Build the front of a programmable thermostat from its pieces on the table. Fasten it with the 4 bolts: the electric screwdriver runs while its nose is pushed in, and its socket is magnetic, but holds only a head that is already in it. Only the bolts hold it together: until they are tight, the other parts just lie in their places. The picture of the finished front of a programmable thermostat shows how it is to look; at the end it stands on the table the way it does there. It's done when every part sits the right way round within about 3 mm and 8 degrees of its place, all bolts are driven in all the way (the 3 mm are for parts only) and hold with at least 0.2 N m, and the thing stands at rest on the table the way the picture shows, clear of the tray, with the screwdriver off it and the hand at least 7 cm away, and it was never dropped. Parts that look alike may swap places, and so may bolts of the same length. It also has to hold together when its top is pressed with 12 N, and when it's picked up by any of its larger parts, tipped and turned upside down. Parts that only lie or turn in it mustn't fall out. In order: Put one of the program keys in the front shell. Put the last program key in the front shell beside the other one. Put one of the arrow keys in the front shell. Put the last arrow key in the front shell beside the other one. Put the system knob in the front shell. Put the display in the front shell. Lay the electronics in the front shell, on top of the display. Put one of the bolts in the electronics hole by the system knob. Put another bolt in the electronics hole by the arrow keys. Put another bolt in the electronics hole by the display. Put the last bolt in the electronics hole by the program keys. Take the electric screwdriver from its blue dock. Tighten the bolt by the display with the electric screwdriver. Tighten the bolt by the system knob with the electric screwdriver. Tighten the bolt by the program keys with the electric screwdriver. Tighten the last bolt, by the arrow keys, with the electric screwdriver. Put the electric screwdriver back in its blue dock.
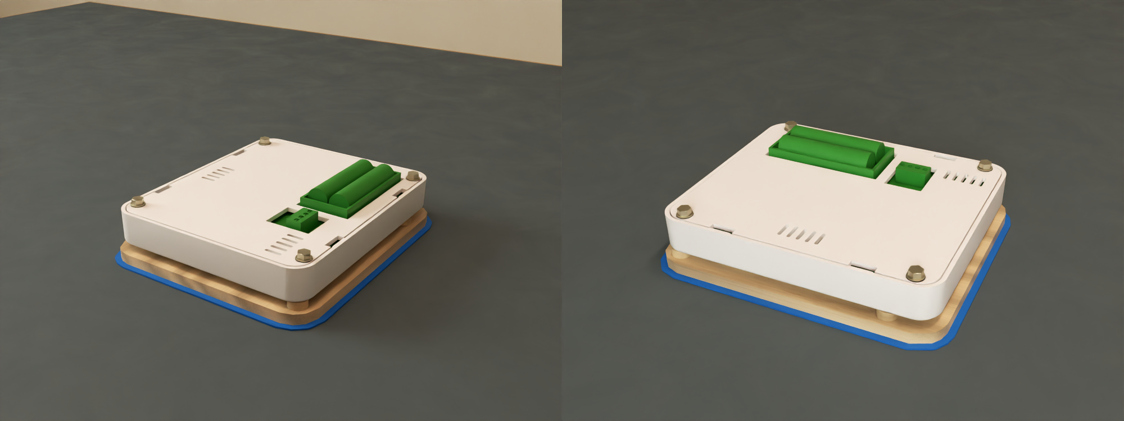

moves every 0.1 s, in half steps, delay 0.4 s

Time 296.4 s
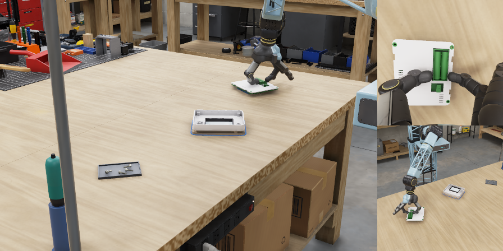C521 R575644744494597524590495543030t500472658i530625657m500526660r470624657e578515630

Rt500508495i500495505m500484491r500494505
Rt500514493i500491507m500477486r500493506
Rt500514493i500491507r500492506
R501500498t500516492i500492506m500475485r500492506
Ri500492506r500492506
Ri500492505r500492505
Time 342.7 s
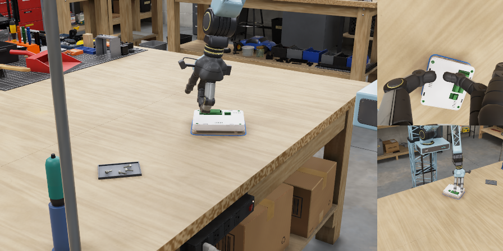C521 R509631624482598502483495598012t500479658i530624658m500515660r470624658e565468571

R430510414503474495500e464526436
R428508413503476495500r500504497
R428510413502476496500
R428512413504476497500
R429512416504476497500
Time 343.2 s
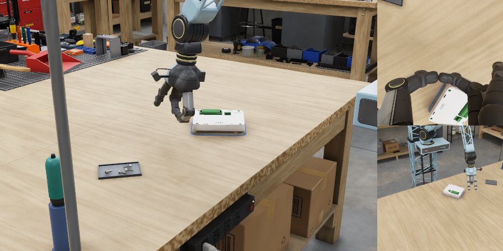C521 R491632603487599501461494592001t500484657i530622659m500509658r470621660e555473556

R428512413504474495500
R427514415504474495500
R427514415504474497500e470548442
R427516415504476497500
R434518420504478497500
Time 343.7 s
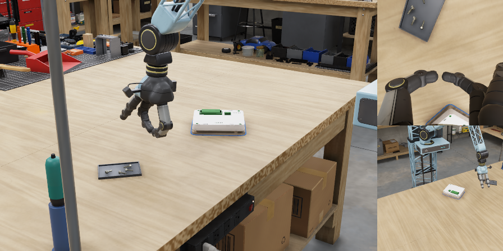C521 R474634583491600501444494583007t500483658i530625657m500514660r470625656e547481541

R442518431504480497500
R456516448503484499500
R470512466502490501500
R484508482
hold
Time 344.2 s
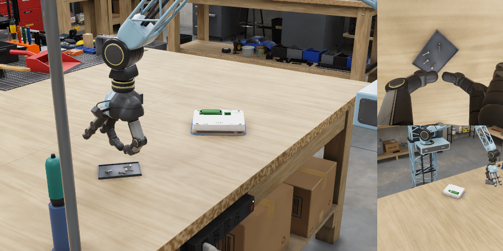C521 R454639560495600503426494567007t500483658i530625657m500514660r470625657e539494527

R501500498
R502500501
hold
hold
hold
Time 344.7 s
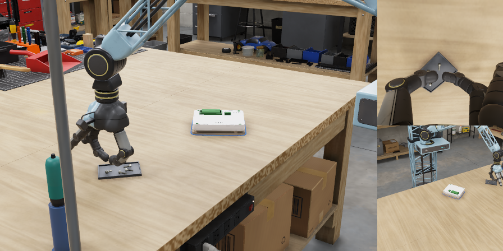C521 R447641552496600505421494560007t500483658i530625657m500514660r470625657e537500523

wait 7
R500500500
R498504499
R497506496
R498510495
R498510495500502500500
R497512496
R497512496500502500500
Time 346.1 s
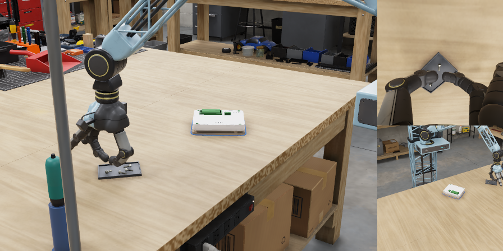C521 R447642551495600504421494561007t500483658i530625657m500514660r470625657e537500523

R497512496500502500500
R497510496
R497508496500502500500
R497510496
R497508496500502500500
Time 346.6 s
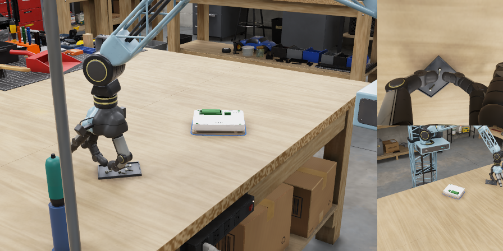C521 R446645550495600504421494561007t500483658i530625657m500514660r470625657e535502522

R499508497
R500506500
R500506500
R500506500
R500500500
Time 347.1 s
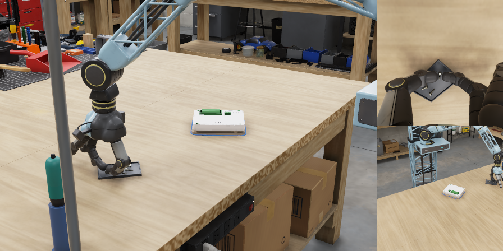C521 R445647549496600505423494563007t500483658i530625657m500514660r470625657e534505521

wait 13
Rt500503500m500498500
Rt500505500m500495500
Rt500505500
Rt500505500m500495500
Rt500500499i500499501m500498498r500499501
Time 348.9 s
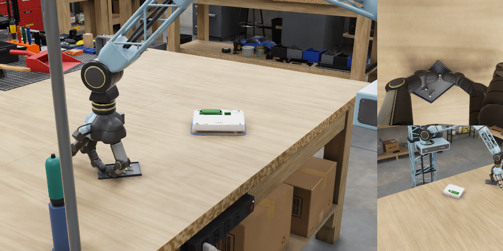C521 R445648549496600505423494563007t500484658i530625657m500514660r470625657e534506521

Rt500501498i500496504m500496497r500493506
Ri500493506
Rt500503499i500492506m500495498r500493506
Rt500503499i500494505r500492506
Ri500493505r500492506
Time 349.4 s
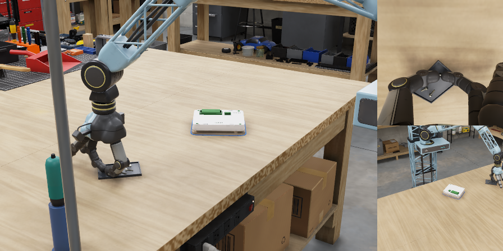C521 R445648549496600505423494563001t500487658i530625657m500511661r470625657e534506521

Ri500493505r500493505
Ri500496503r500494504
Ri500496503
Ri500497502r500497502
Ri500498501r500497501
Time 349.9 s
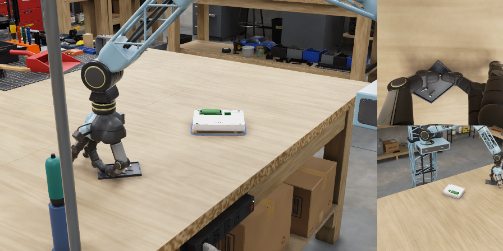C521 R445648549496600505423494563001t500487658i530614666m500511660r470613667e534506521

hold
Ri500499500r500498501
Ri500498501
Ri500497502
hold
Ri500498501
hold
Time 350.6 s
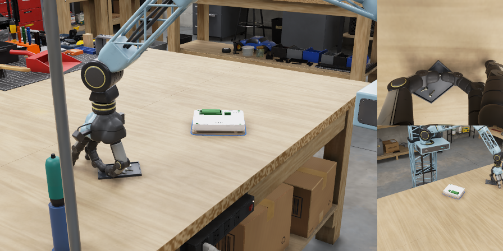C521 R445648549496600505423494563001t500487658i530608670m500511660r470606671e534506521

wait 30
R502496501
R504490502
R509480509498500504500
R519470520496500505500
R535462539490500506500
R550458552484500510500
R562458567481502513500
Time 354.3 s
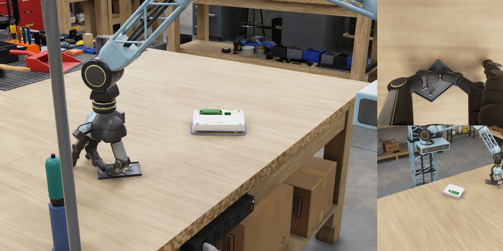C521 R445647549495600505423494563001t500487658i530605671m500511660r470605671e534505521

R567462574480502515500e546426595
R572468576478500514500e543440582
R576474578478500514500e541450577
R576476582478500514500e541458577
R577476585478500514500e537468571
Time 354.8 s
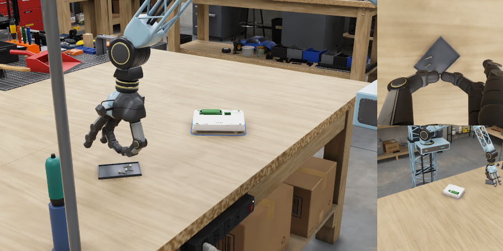C521 R457638561487599494423494564001t500487658i530605671m500511660r470605671e542489536

R573478581478500514500e537474572
R572480578481502513500
R572484578481502513500
R574486583481500513500e548490604
R575486584478500514500
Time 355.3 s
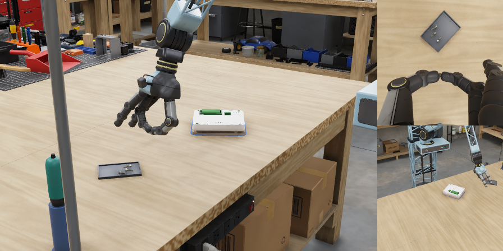C521 R476631580474594476424495565001t500487658i530605671m500511661r470605671e553476555

R576488582478500514500
R578490583478500514500e546512595
R580494584480500515500
R580496584480500515500
R578496583479500517500e546530590
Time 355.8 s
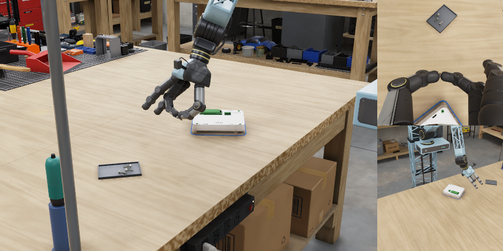C521 R492627597464586463425497566001t500487658i530605671m500511661r470605671e565472578

R578498583477500516500
R577502580478502514500
R579504581478502514500
R579510581479500517500e547558588
R576520578479500517500
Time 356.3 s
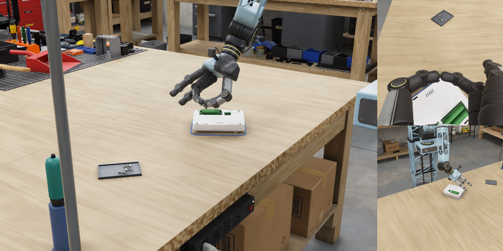C521 R514625620452571449425498566001t500487658i530605671m500511661r470605671e577476602

R567532569482500514500
R555538557484500510500
R537540539489500508500
R524538524494500504500
R513526510
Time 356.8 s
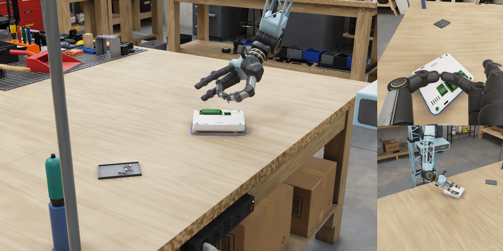C521 R531626637444556439426499567001t500487658i530605671m500511660r470605671e589489623

R505514504e496514505
hold
hold
hold
hold
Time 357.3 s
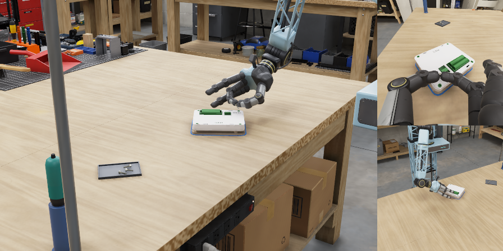C521 R540635647441547434426501567001t500487658i530605671m500511660r470605671e595502635

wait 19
Rm500495497
hold
hold
hold
hold
hold
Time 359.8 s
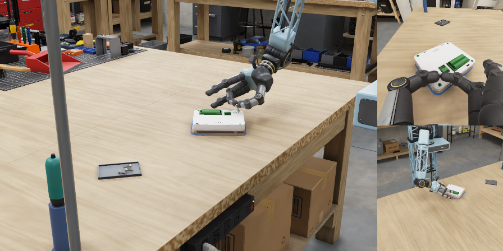C521 R540636647441547435426501567001t500487658i530605671m500511660r470605671e595503635

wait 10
R500496500
R497490496
R492484489503500499500
R479480475506500496500
R463476461511500492500
R449474445515500487500e459438437
R437480433518500484500t500502499
R428486422521498483500
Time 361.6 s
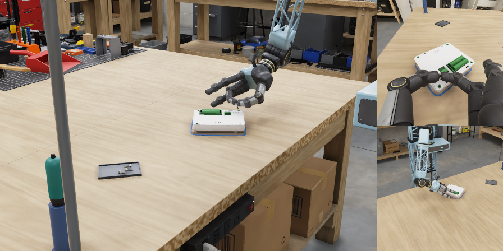C521 R540634646441548435426500567001t500487658i530605671m500511660r470605671e595501634

R425492420521498483500e446444413
R427496421521500483500
R427500421520500485500
R427502421520498485500e451466411
R427504421520498485500
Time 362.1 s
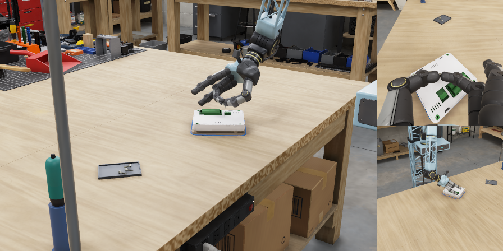C521 R526629632447561442426500567001t500487658i530605671m500511660r470605671e585487619

R425504420520500485500
R426506419520500485500
R425508420520500485500e449488401
R425510420520500485500
R427510421520500485500
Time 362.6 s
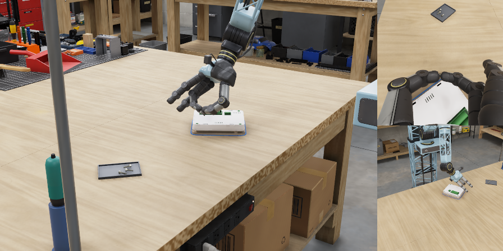C521 R508630613457577453425498566001t500487658i530605671m500511660r470605671e572477597

R429510425520500485500
R428510424519498487500
R426512423519498487500e461516418
R427512421520500485500e467520429
R427514421520500485500e466526431
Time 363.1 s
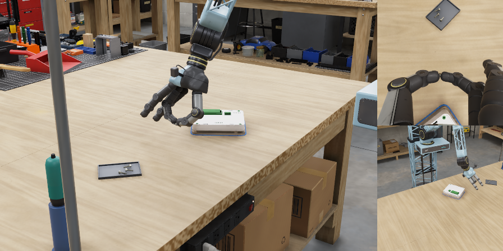C521 R489632594468589467425497566001t500487658i530605671m500511660r470605671e560475574

R426518419521500488500e461534424
R425518420521498488500e460542421
R428522424520498485500e458554412
R428526424520500485500
R434530429519500489500
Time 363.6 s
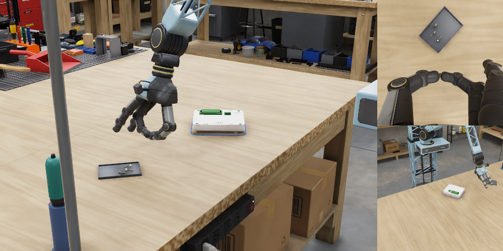C521 R471636575480596482424496565001t500487658i530605671m500511660r470605671e550480553

R445530439518500491500
R459526456512500493500
R472522469508500497500
R485514484
hold
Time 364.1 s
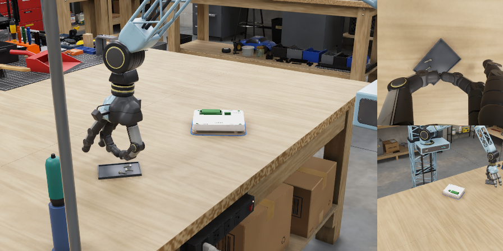C521 R454641558491600497423495564001t500487658i530605671m500511660r470605671e539494531

hold
hold
hold
hold
hold
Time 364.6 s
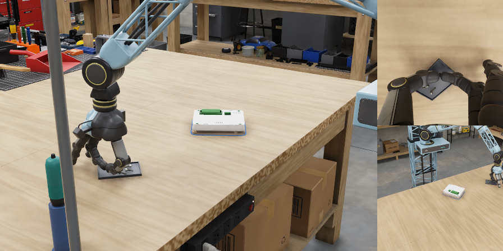C521 R446646549495600505423493563001t500487658i530605671m500511660r470605671e535504521

R500502500
R497506501
R497508501
R499508502
R500506500
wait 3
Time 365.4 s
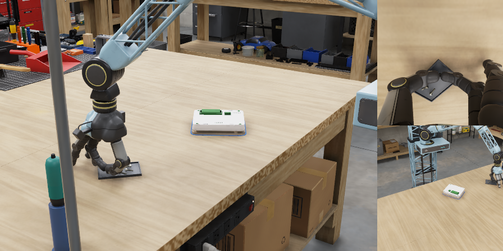C521 R445647549495600505423493563001t500487658i530605671m500511660r470605671e535504521

hold
hold
Rm500497498
Rt500501499m500499499
Rt500499500m500501500
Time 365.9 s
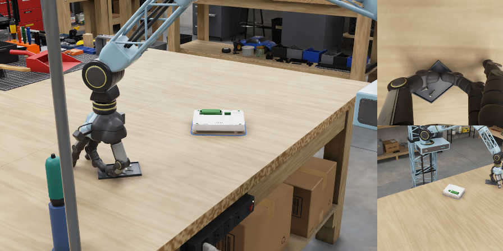C521 R445648549495600505423493563001t500487658i530605671m500511660r470605671e534505522

hold
Rt500498500m500501500
Rt500498500i500502499m500502500r500502499
Rt500497500i500511493m500504500r500510493
Ri500514490m500503500r500514490
Ri500514490r500514490
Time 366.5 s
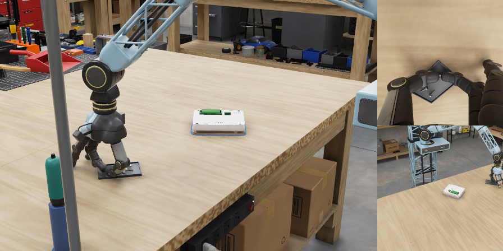C521 R445648549495600505423493563002t500486658i530605671m500511660r470605671e534505522

Ri500510492r500510492
Ri500506495r500506495
Ri500503497
Ri500502498r500502498
hold
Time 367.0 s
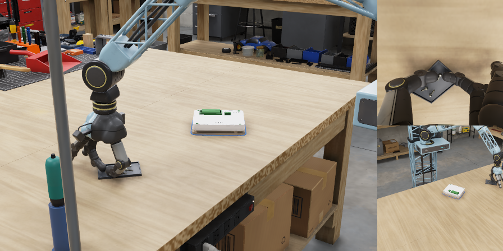C521 R445648549495600505423493563008t500483658i530620661m500515660r470620661e534505522

Rr500501499
R502496501
R504492502
R506480507
R506470510
R508470511
R507476508
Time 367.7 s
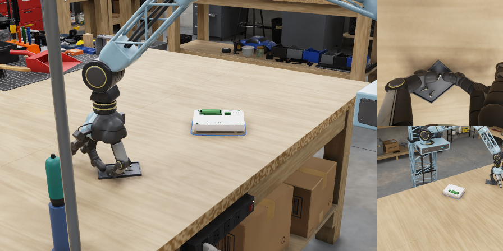C521 R445648549495600505423493563008t500483658i530624657m500515660r470624657e534505522

R505488504501500498500
hold
hold
hold
hold
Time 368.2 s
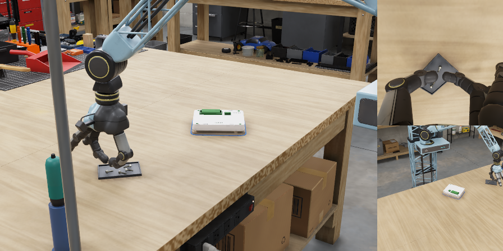C521 R447642551495600505423493563008t500483658i530624657m500515660r470624657e537500522

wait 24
R500500500500502500500t500501500m500499500
R502500501500510500500
R502498501500520500500
R502498501500526500500
R502500501499528502500
R503500499499526502500
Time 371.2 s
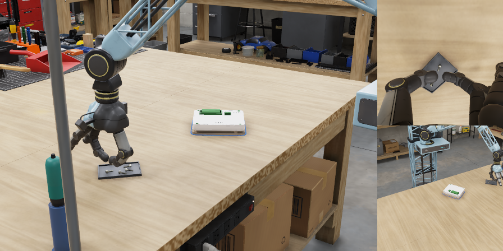C521 R447641551495600505423493563008t500483658i530624657m500515660r470624657e537500522

R502498501500520500500
hold
R500500500
hold
hold
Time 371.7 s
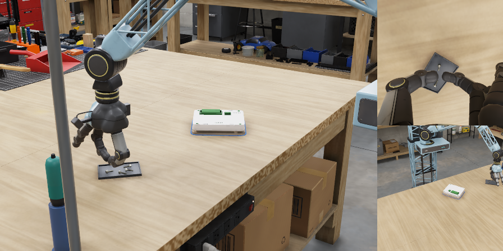C521 R447641551496600506438493578007t500484658i530624657m500514660r470624657e537500519

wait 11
R500500500
R498504499
R497508496
R497512496
R497512496
R496510498
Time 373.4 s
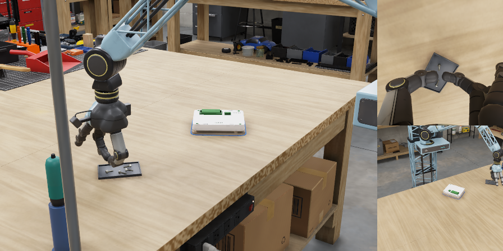C521 R447641551496600506441493581006t500484658i530624657m500514660r470624657e537501518

R496508498
R497510496
R497510496
R495512496
R495510497
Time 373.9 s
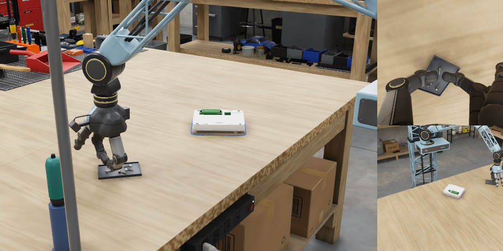C521 R447644550496600506441493581006t500484658i530624657m500514660r470624657e536503518

R498510499
R500506500
R500506500
R500506500
R500506500
